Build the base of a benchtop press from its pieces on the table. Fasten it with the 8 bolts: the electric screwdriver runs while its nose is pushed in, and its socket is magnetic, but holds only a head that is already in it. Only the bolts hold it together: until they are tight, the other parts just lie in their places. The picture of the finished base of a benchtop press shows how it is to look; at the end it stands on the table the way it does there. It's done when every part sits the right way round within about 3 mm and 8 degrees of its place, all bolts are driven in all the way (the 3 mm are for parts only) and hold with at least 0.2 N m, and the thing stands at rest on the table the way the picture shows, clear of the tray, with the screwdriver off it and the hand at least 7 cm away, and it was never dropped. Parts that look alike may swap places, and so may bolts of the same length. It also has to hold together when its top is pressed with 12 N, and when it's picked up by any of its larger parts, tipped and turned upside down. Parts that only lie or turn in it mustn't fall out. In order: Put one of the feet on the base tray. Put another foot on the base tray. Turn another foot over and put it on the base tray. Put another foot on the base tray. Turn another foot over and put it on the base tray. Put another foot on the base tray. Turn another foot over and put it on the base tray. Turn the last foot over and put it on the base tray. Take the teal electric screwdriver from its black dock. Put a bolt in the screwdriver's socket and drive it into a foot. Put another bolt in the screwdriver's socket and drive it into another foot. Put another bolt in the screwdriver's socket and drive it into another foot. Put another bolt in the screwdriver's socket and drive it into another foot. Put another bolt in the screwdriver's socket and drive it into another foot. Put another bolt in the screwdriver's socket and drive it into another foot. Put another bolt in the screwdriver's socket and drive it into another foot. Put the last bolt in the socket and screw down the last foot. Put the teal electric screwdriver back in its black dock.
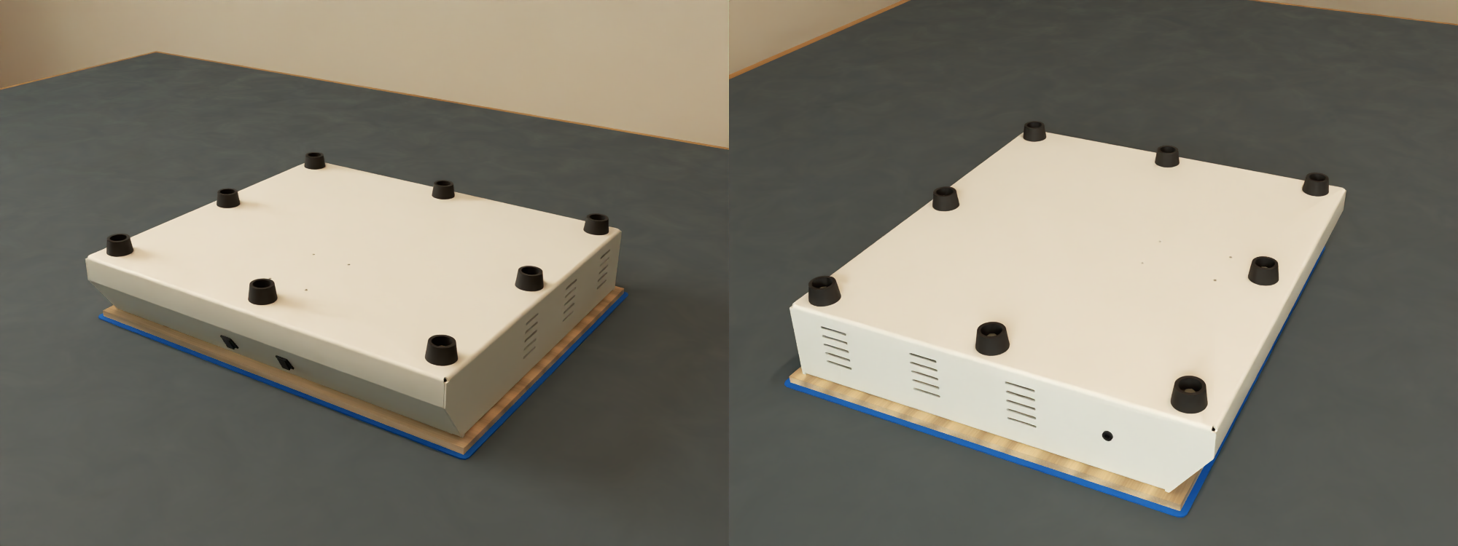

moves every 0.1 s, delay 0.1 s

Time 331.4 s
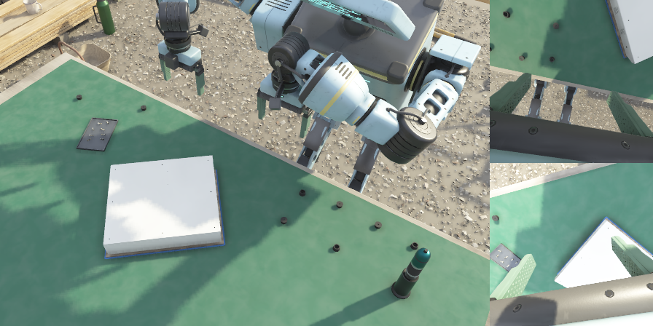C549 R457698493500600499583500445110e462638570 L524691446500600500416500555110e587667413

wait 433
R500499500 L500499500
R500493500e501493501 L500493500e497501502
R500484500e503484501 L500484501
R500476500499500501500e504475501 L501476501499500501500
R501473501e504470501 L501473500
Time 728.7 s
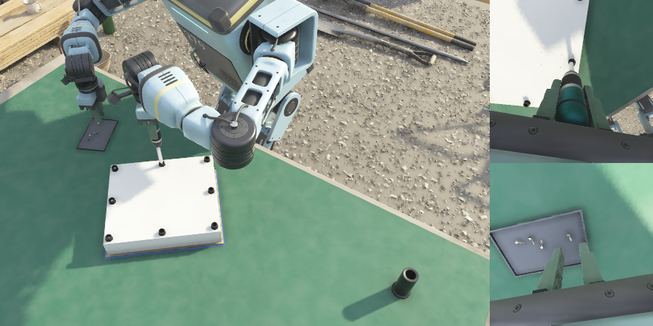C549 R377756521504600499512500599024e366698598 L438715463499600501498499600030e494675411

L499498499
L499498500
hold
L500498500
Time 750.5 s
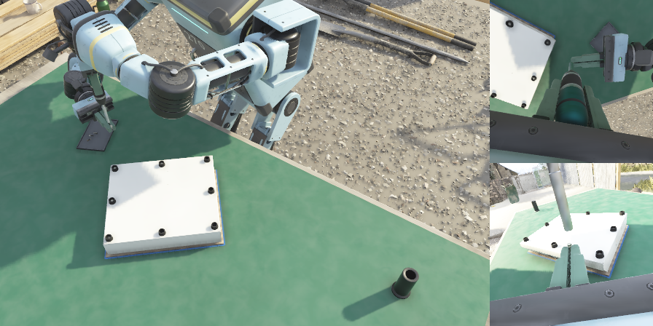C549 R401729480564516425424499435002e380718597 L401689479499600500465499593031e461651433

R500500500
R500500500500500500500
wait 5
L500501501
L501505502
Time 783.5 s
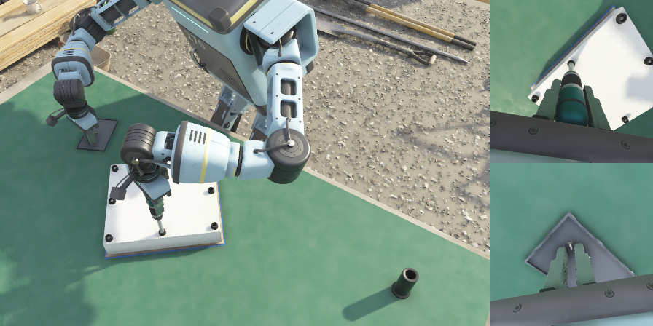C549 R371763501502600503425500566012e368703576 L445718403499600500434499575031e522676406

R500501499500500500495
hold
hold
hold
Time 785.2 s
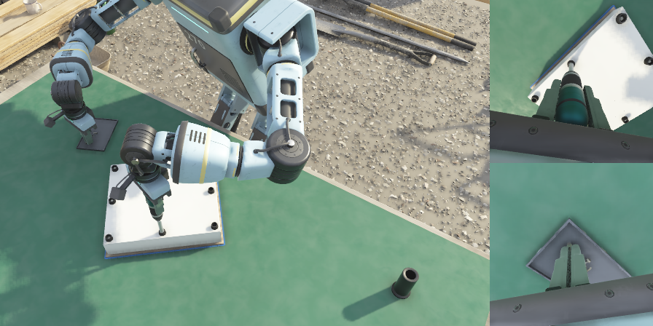C549 R370763500503600503425500566001e368702575 L445718403499600500434499575031e522676406

hold
hold
hold
hold
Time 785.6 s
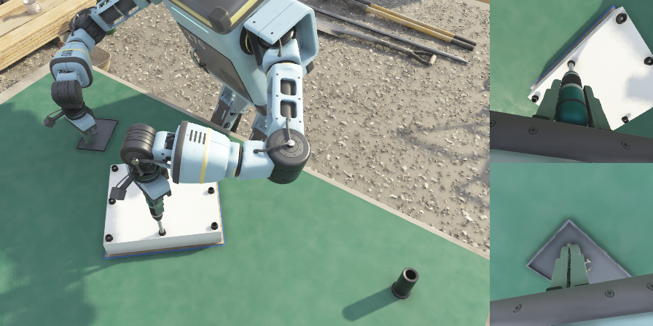C549 R370763500502600503425500566001e368702575 L445718403499600500434499575031e522676406

hold
hold
hold
hold
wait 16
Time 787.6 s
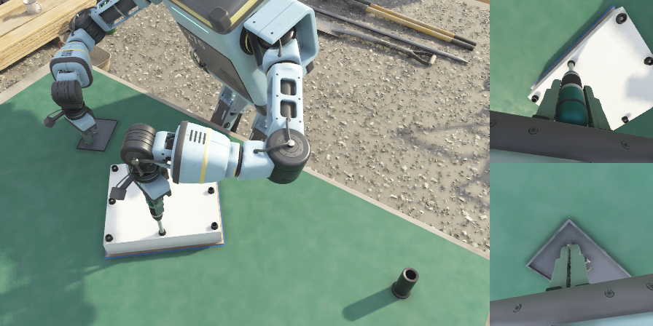C549 R370763500503600503425500566002e368702575 L445718403499600500434499575031e522676406

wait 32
R500498500 L500504500
R500491501 L500498500
R499482503500502500500 L500491500
R500478506501508497500 L500486500
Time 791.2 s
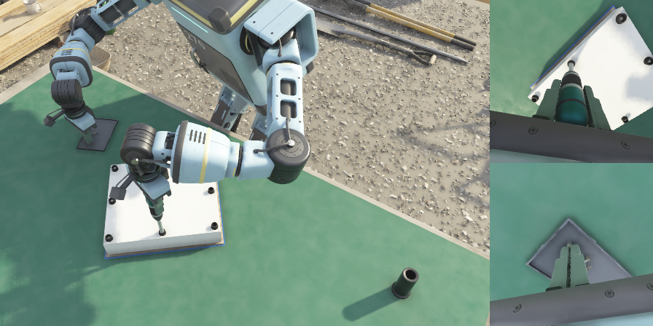C549 R370760500502600502425500566002e367701576 L445717403499600500434499575031e522676406

R501479508501516494500 L499479504
R502485506501525491500 L495475514500501500500
R504491505501531489500 L490471524500503500500e486488499
R504493504502534488500 L486471534500507500500e483478498
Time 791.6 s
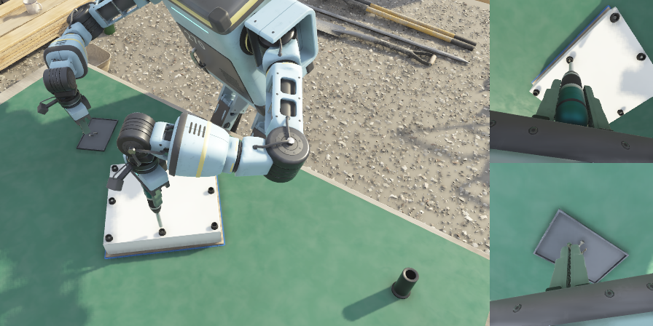C549 R371752503513599501447506584002e366700580 L444708406499600500435499576031e519672405

R503493503502535488500 L485472541500509500500e481472499
R503494503503534487500 L486473544500510500500e479472501
R502492502504534487500 L485472545500511500500e477469503
R503493503506533486500 L484475544500511500500e473472505
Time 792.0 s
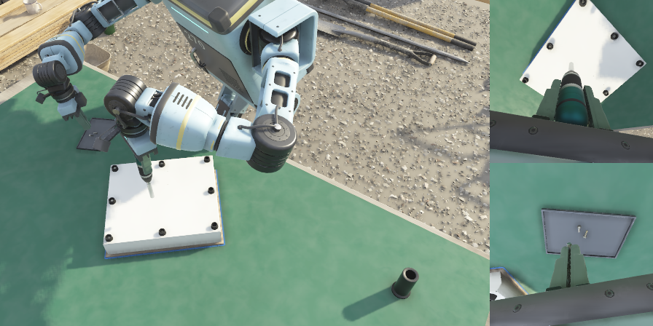C549 R372749504530595494497507600002e367702584 L438696424499600500446499584031e510660406

R502492503507532486500 L484476543500510500500e472473507
R503492503508533486500 L485478541501510500500e473474509
R502491502509533486500 L487479537500509500500
R502492503510532485500 L491485527500506500500
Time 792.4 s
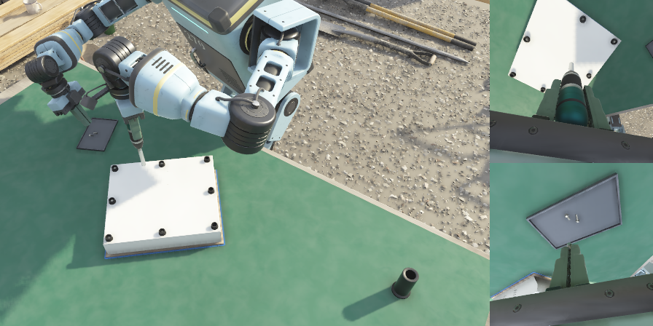C549 R373745505544589485544493589002e368703588 L431686442499600500460499591031e498649409

R503493503511531484500 L494491517501504500500
R503492503511530483500 L497494508
R502491503512529482500
R501492503513529482500 L500499500
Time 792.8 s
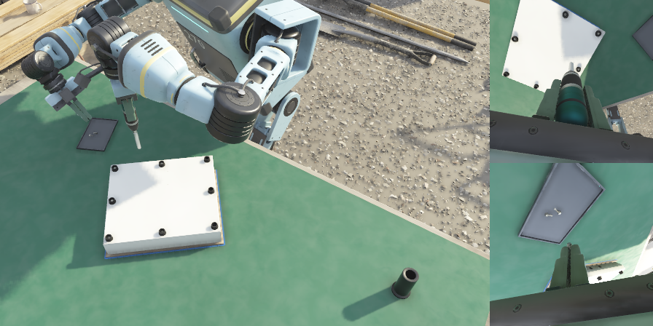C549 R374742506556579476574466558002e370705592 L429683448499600501464499593031e494648411

R501491502514529482500e500499512
R502492502514528481500
R501491503514527481500
R501491503515526480500 L500499500
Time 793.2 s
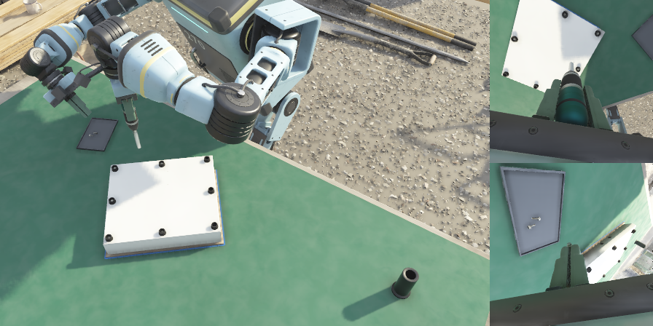C549 R374738507564569466576437515002e370705597 L429683448499600501464499593031e494648411

R501492504516525478500
R501492503516525478500
R501492503517524478500
R501491502517523477500
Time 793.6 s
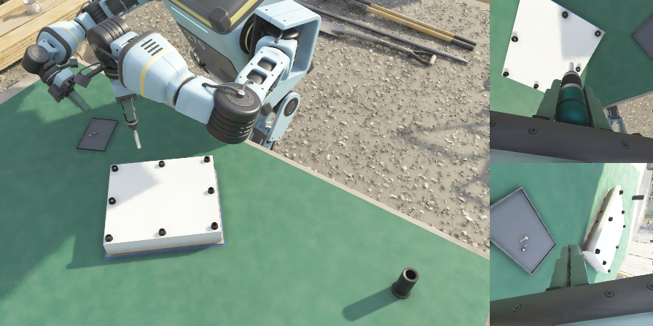C549 R374735508569557455550418473002e372705603 L429683448499600501464499593031e494648411

R501491502517522476500
R500491503517520475500e501496513
R500491503517520475500
R500491502517520474500
